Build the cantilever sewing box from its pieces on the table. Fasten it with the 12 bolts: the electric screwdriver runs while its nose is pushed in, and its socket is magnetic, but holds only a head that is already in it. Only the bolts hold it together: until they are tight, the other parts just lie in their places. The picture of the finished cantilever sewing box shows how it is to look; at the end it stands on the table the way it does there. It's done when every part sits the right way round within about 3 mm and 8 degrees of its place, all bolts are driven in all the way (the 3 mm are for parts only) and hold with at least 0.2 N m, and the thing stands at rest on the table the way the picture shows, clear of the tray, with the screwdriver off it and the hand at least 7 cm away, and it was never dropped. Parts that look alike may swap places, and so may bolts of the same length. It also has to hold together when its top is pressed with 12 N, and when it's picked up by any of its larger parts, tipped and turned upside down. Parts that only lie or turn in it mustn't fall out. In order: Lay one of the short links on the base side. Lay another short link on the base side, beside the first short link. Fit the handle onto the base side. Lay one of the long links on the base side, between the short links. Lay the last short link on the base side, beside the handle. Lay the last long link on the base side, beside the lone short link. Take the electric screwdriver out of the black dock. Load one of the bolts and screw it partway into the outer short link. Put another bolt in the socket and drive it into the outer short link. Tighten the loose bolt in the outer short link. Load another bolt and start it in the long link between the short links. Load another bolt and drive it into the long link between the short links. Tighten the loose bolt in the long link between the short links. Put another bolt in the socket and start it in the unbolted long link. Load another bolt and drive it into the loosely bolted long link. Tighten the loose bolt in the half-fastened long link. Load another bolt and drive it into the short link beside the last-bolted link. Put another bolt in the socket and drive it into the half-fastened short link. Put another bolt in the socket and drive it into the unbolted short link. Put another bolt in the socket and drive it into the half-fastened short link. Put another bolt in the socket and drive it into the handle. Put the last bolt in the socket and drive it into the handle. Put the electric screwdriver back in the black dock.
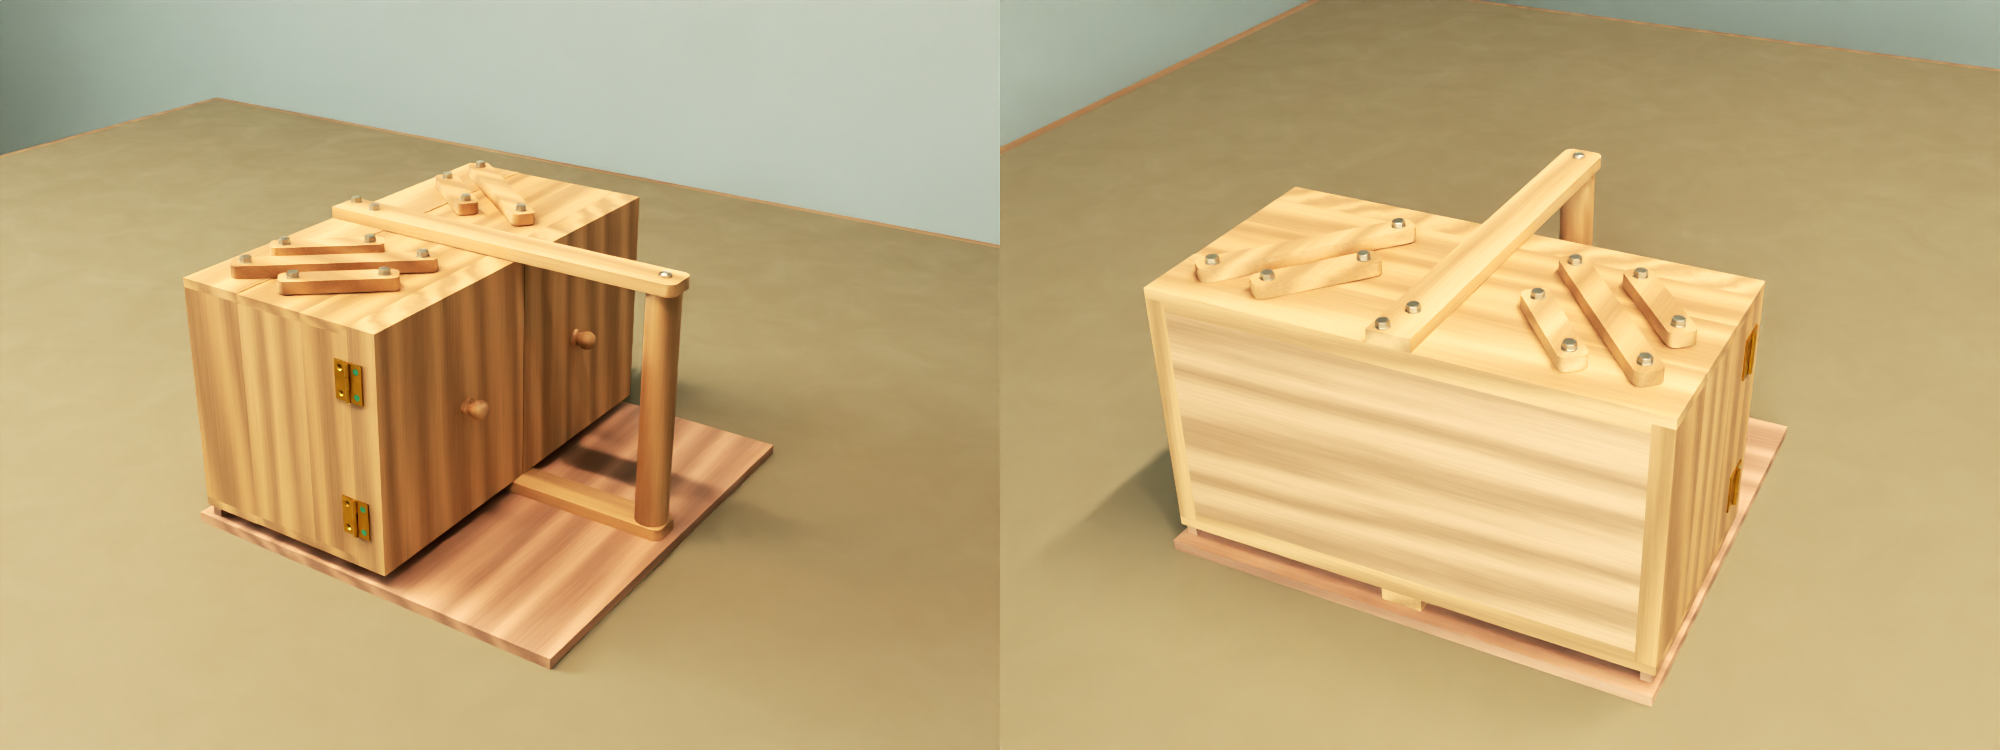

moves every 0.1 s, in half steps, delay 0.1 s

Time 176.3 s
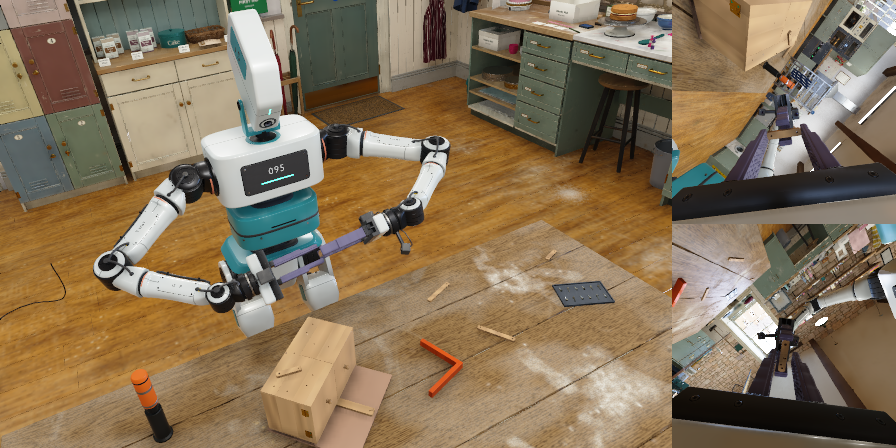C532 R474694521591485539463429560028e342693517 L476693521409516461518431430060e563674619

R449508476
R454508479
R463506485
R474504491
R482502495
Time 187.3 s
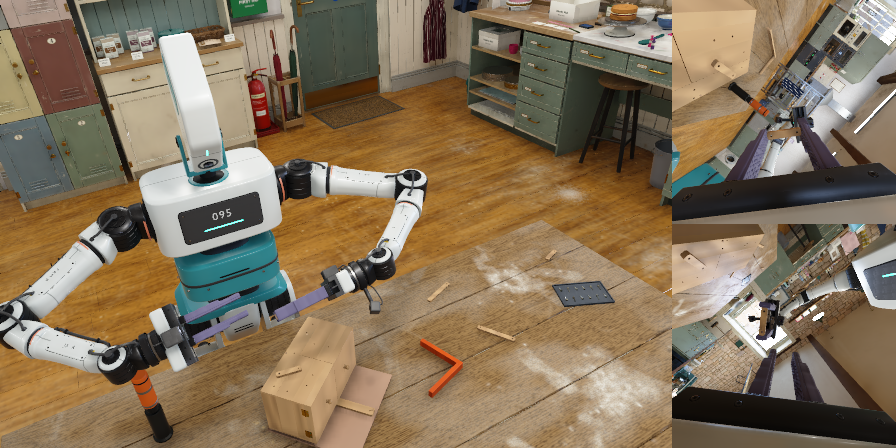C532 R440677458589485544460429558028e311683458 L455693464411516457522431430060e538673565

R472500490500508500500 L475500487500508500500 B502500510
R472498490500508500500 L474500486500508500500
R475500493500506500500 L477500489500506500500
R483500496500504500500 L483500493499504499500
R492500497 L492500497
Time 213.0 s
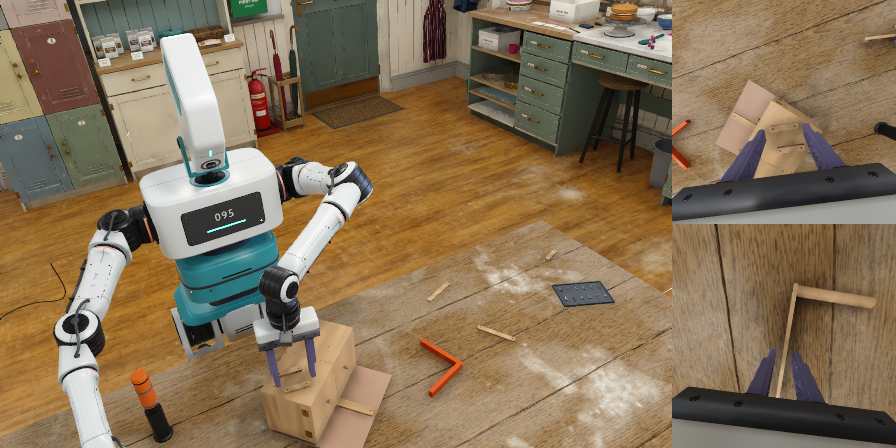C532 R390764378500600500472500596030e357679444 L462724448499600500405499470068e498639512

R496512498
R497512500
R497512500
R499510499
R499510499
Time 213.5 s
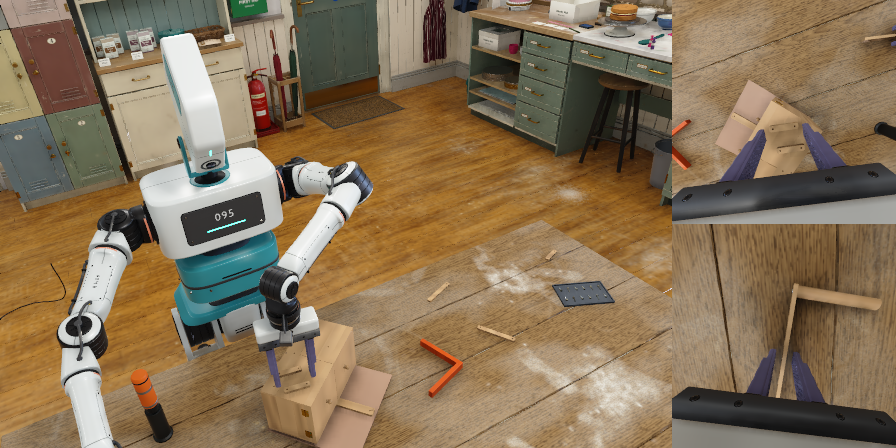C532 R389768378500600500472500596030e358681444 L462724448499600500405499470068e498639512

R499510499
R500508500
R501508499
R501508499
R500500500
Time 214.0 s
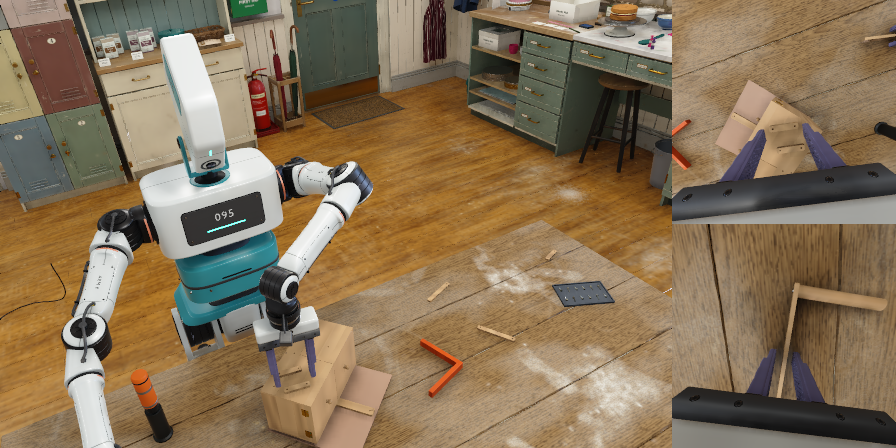C532 R389769378500600500472500596029e360682444 L462724448499600500405499470068e498639512

hold
hold
hold
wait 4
R500500500500502500470
hold
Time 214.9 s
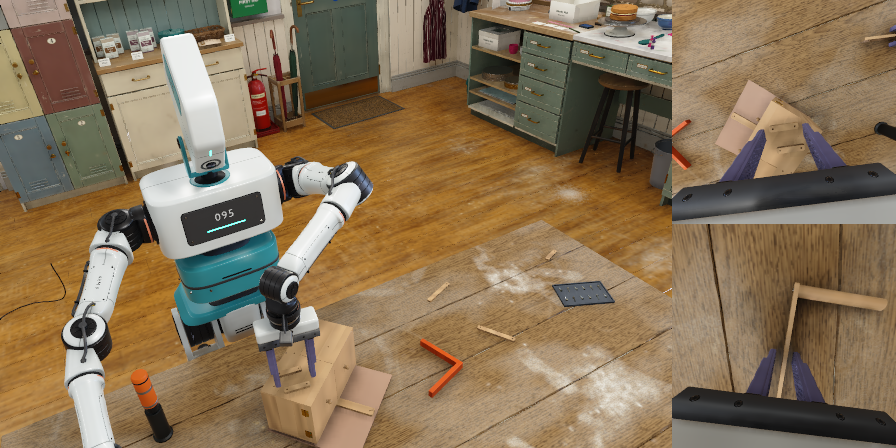C532 R389769378500600500472500596030e359682444 L462724448499600500405499470068e498639512

hold
hold
hold
hold
hold
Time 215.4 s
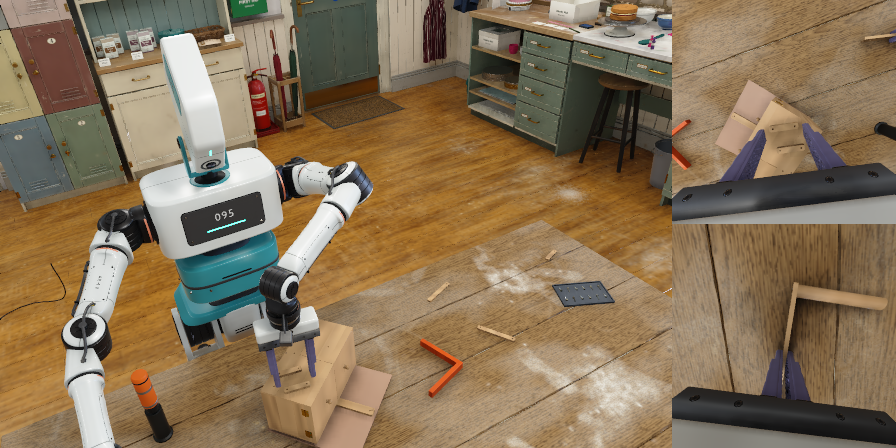C532 R389769378500600500473500596006e359682444 L462724448499600500405499470068e498639512

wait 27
R500496500 L500498500500502500503
R500476500 L500492503499512501500
R503454503500498500500 L501482504496526504497
R513438518502490496500 L502474509494540505500
R525432534505480490500 L504468510493548507492
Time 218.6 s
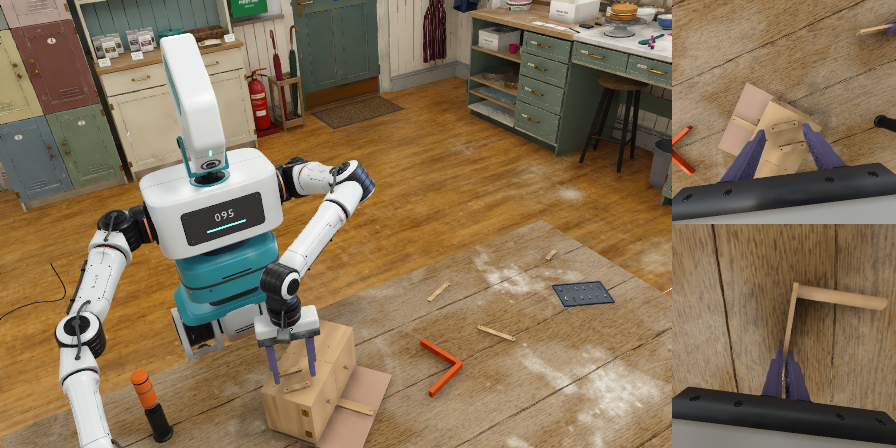C532 R390763378500600500471500596006e353677443 L462722449497600498401497483071e502638515

R534432553508468485500 L503466513493552507500
R541436568512460481500 L503464513490556506500
R548440572511456479500 L503464513488556505500
R554442573508456476500 L503464513488554505497
R550442574507456475500 L503464513487554503500
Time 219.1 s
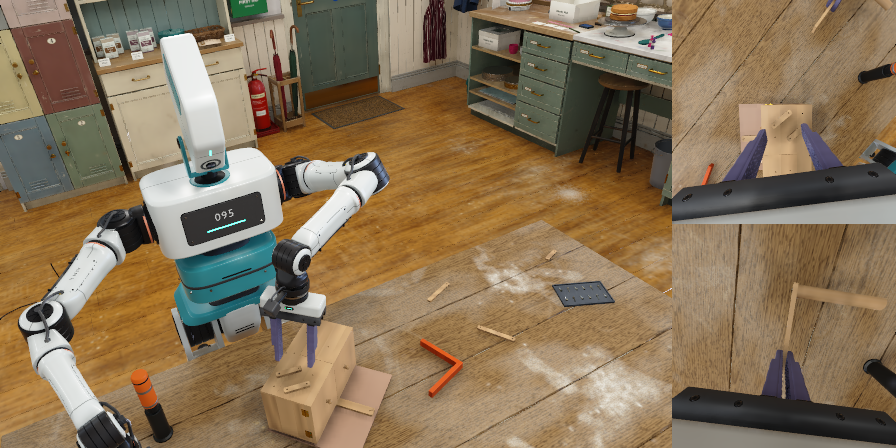C532 R401745395515598509441502581006e339670444 L463712452489599491407493535060e511638523

R547440574506456473500 L502464511486554502500
R550438574504456472500 L501464510486554502500
R551440572504456472500 L501466510486554502496e521498524
R551440572502458472500 L502466511484554501500
R554440573499458469500 L501464513483554499500
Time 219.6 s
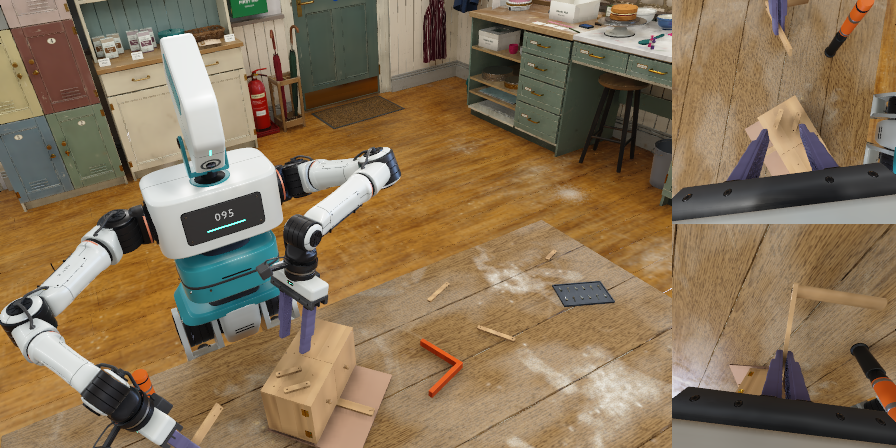C532 R415728415533592522415518550006e332669446 L463702456481597485437500578056e518637530

R552440574496460469500 L502466514483554499500
R552440574496460469500 L503466513482554500497
R550440574495462467500e491498502 L505466512480552499500
R550438574493464466500 L505464512479552497500e517506525
R548436572492464464500 L502462511478552496500
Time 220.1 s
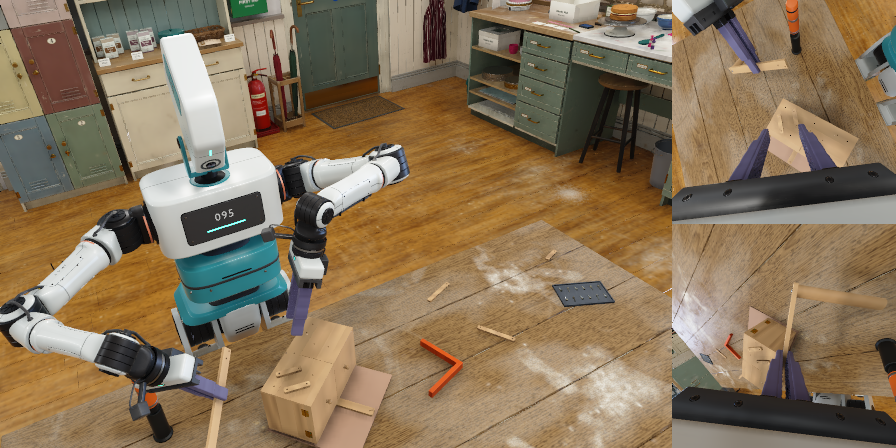C532 R429712436549581533413547515006e329669447 L464692459473594479483517597053e524640537

R548436572491464463500 L502462511478552496496
R547440571488466462500 L502466511478550496500
R547440568488470462500 L502464511476550494500
R544442568488472462500 L503462513475550493500
R542446565488476465500 L503462513473550494496
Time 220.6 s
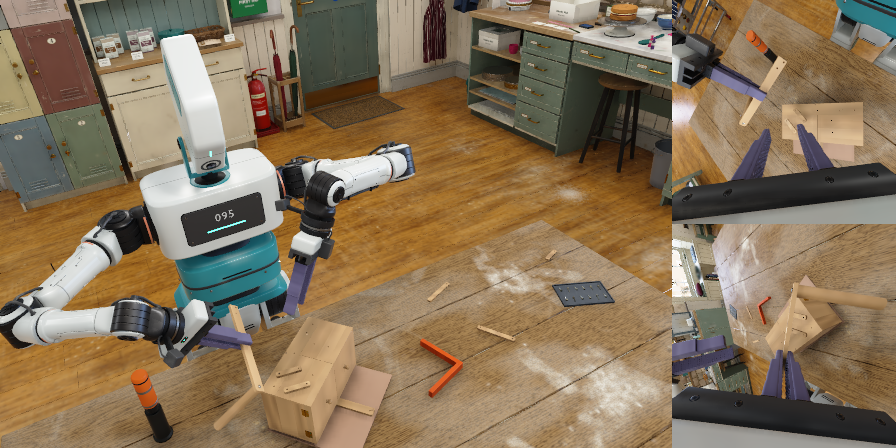C532 R442694455562565543435574483006e330671446 L464682463466590472531539587049e528642543

R535454554489480472500 L499466511473548494500e513504521
R529464541491484478500 L498474510475544493500
R520476528494490484500 L494484505476540492500
R510486518496494490500 L492500500481534493500
R504494507498498494500 L486518491487520498500
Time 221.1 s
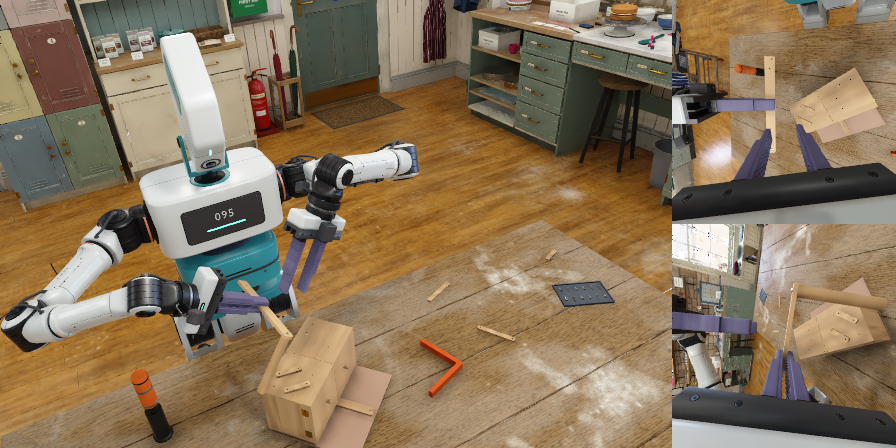C532 R449684468569555548456584468006e333673446 L464675466459585467565553555045e530645546

R501498501 L482534486494508500503
L484532488
L488522492
L495512497500500500496
hold
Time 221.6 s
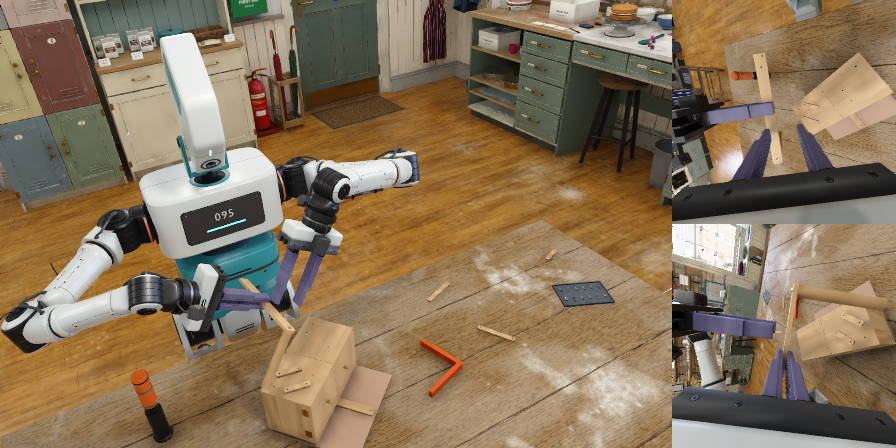C532 R450684468569554548457584467006e333673446 L460682463457584467569554548048e530648544

hold
L500498500500500500506
hold
hold
hold
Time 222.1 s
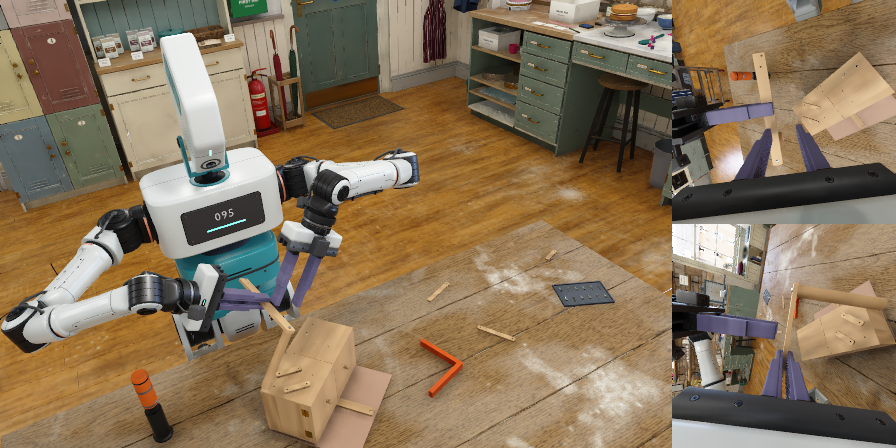C532 R450684468569554548457584467006e333673446 L460681463457584467569554548044e530648544

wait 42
L496500496
L484498488
L473498481503502500500
L470506478
L476514482
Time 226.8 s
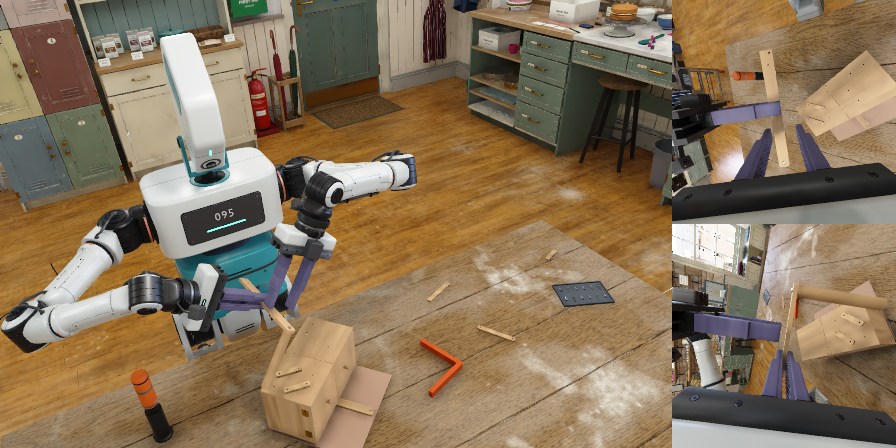C532 R450684468569554548457584467006e333673446 L455682459457584468570553548044e527647538

L484518488
L491514492
L495508497
hold
hold
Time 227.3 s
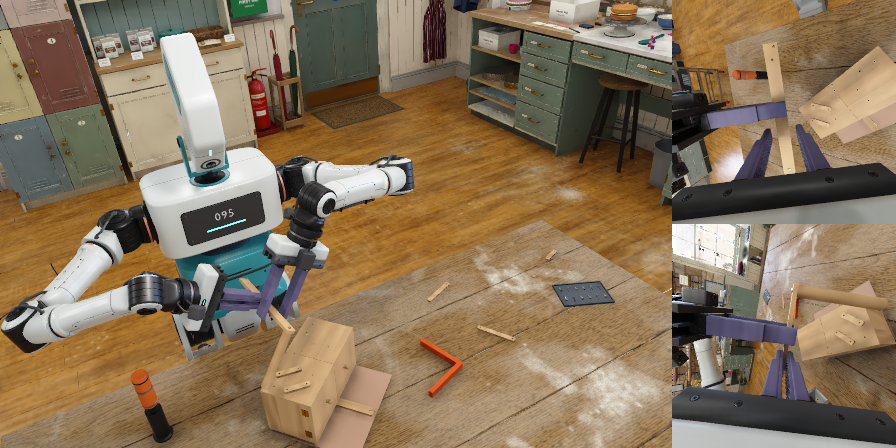C532 R450684468569554548457584467006e333673446 L453685457457584468569554548044e526648536

L500500500500500500460
L500500500500500500460
L500500500500500500460
hold
L500500500500500500460
L500500500500500500490
L500500500500500500490
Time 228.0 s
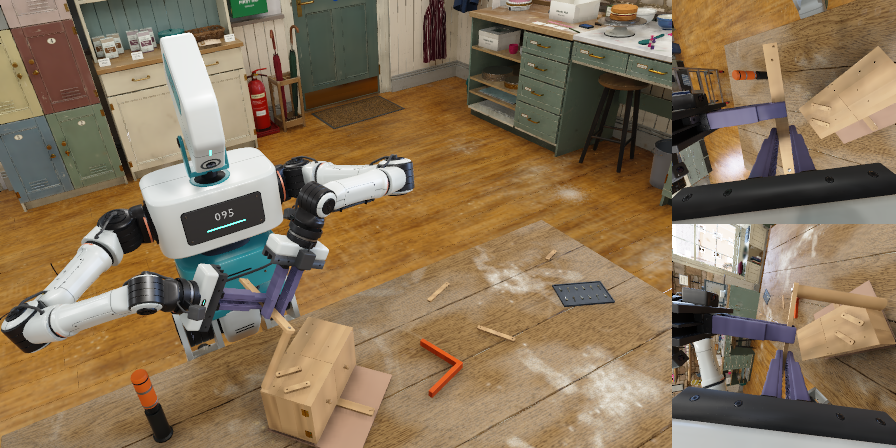C532 R450684468569554548457584467006e333673446 L453685457457584468569554548020e526648536

L500500500500500500490
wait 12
R500500500500500500522
hold
hold
hold
hold
hold
hold
R489492494
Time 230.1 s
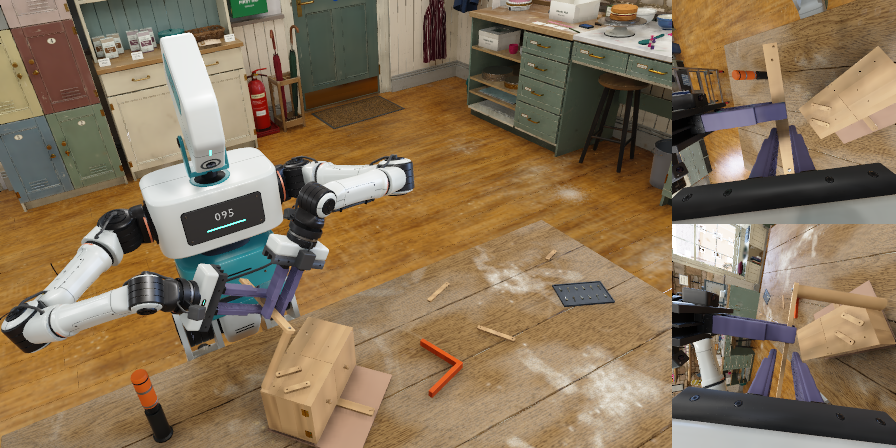C532 R450684468569554548457584467028e333673446 L453685457457584468569554548020e526648536

R477484486
R467476478
R462470475
R466472477
R471476480
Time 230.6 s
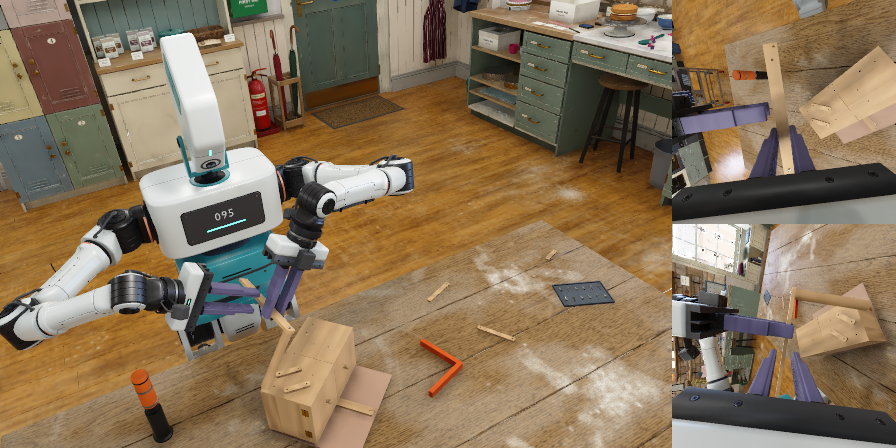C532 R442678463569554548457584467028e327671447 L453685457457584468569554548020e526648536

R480482486
R485488489
R492494494
hold
hold
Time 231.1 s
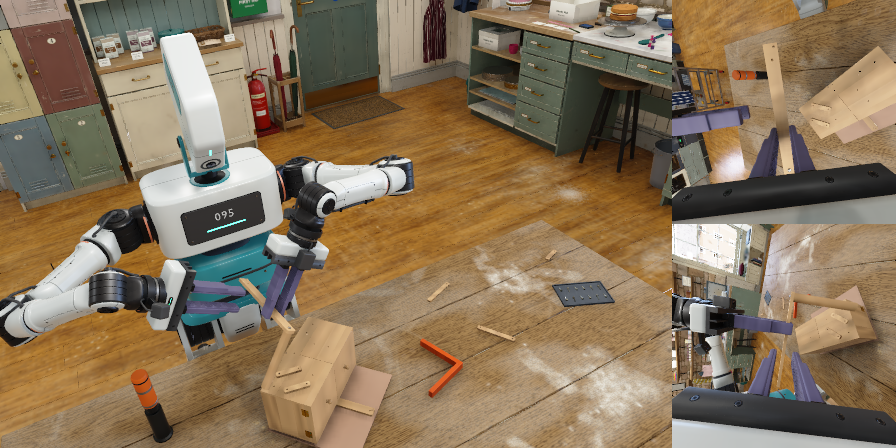C532 R438674460569554548457584467028e326670448 L453685457457584468569554548020e526648536

hold
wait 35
R491502492 L513504502504498499500
R474506480e481498509 L533512500510492496500
R455510465 L558514499516484491500
R436512452 L582512499521478487500
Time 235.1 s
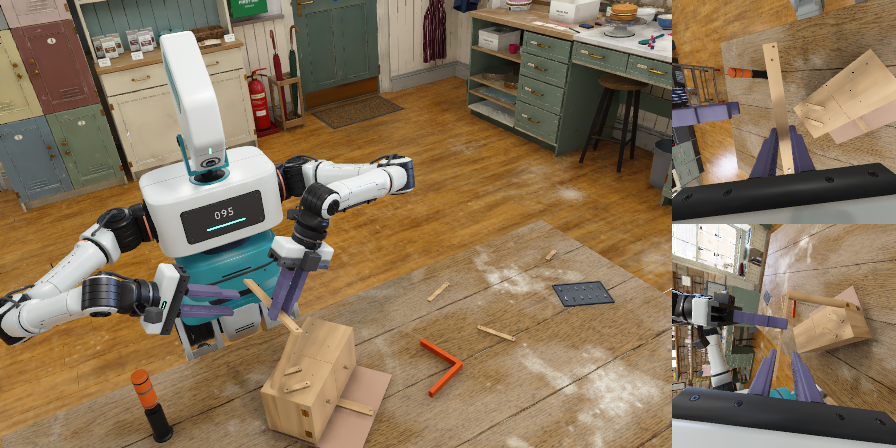C532 R432675456569554548457584467028e322670450 L460687458462588472568548556020e527647537

R425514443 L588522499524476484500
R423512440 L578540500525472480500
R423514440 L561560502524470479500
R427514445 L545576503524472479500
R438514454 L532588503521472479500e480508475
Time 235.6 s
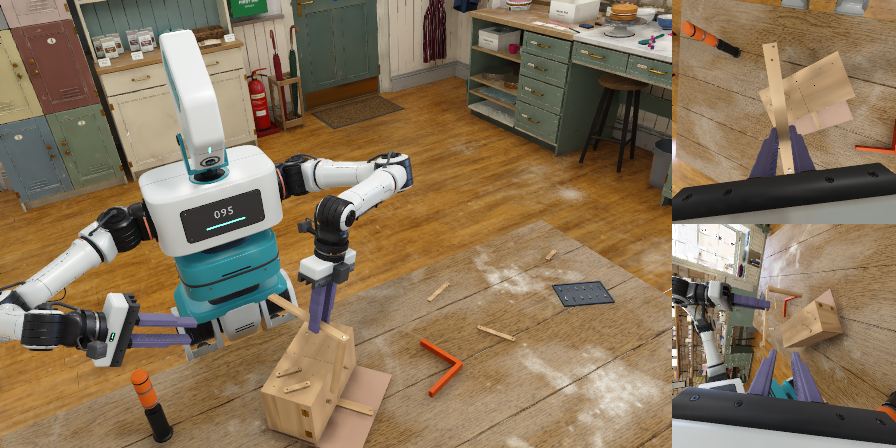C532 R412679440570554548458584467028e313671455 L479700458483598486556521581020e524646533

R448512463e488496505 L524594503517472480500
R463506474 L518588502514476482500
R476502482 L513580502512480484500
R486504491 L507572502509486489500
R493502495 L503560500505492493500
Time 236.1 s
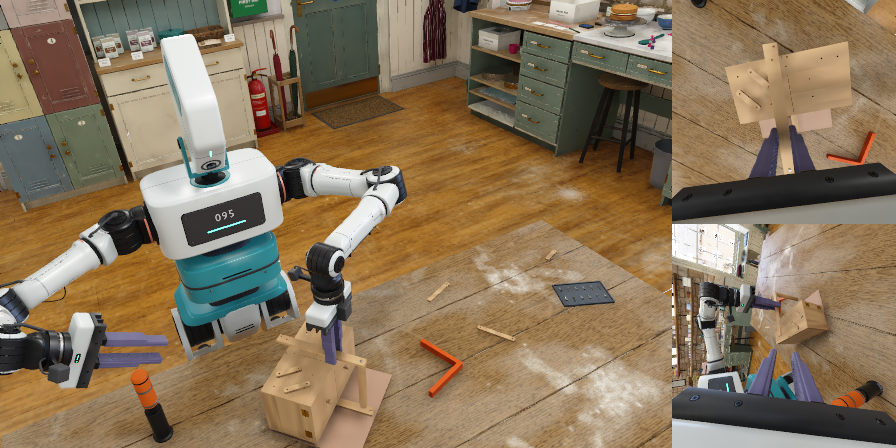C532 R402681433569554548457584467028e311671456 L483723459500600499539501592020e519651526

L501544501
L501528501
L501516501
L500506500
hold
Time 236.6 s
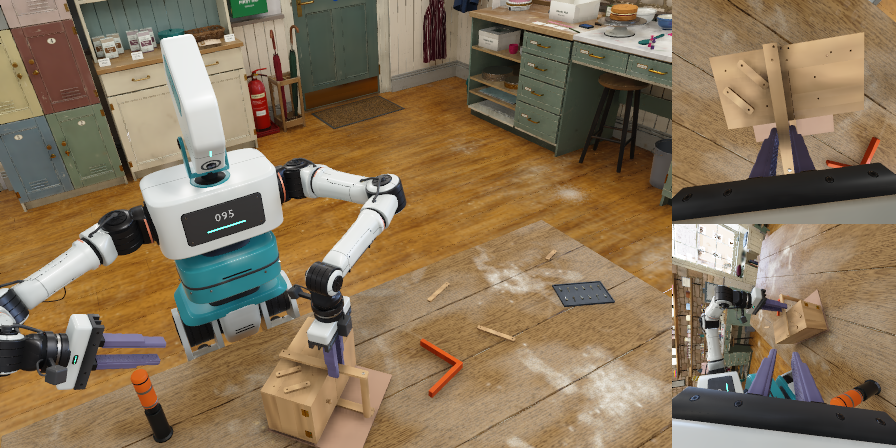C532 R402681433569554548457584467028e311671456 L484731459502600499538500593020e519655525

hold
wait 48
L504502510501500501500e505494506
L511504525503500503500
L511508528
L507512520503500500500
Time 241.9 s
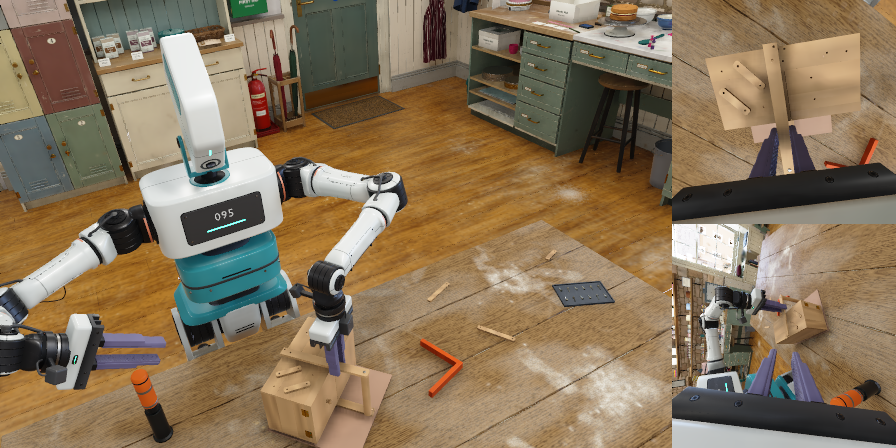C532 R402681433569554548457584467028e311671456 L485731462500600500538500593020e522654528

L504508510503500500500
hold
hold
L500500500
hold
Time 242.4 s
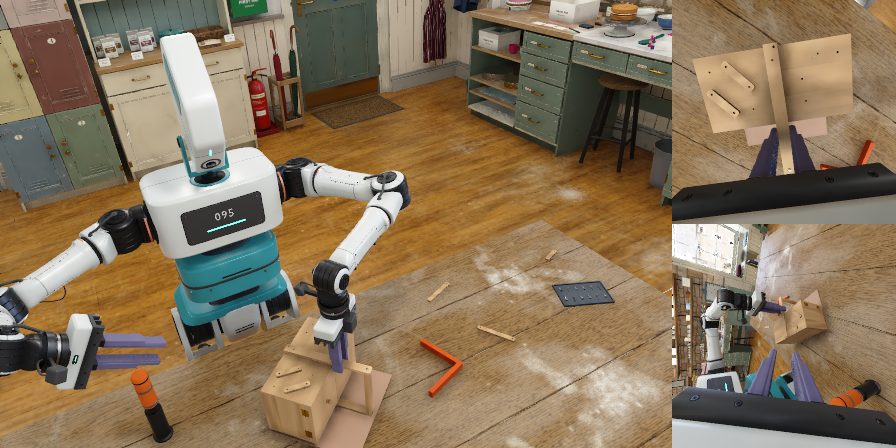C532 R402681433569554548457584467028e311671456 L486733464500600501538499593020e522655528

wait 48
L500502500
L500506500
L500506500
L500504500
hold
L500502500
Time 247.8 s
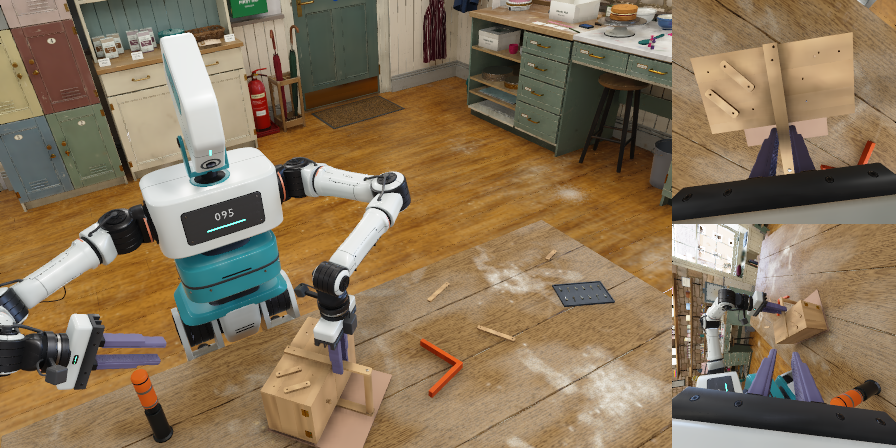C532 R402681433569554548457584467028e311671456 L486734464500600501538499593020e522655528

hold
L499500501
hold
L497500500
L499500499
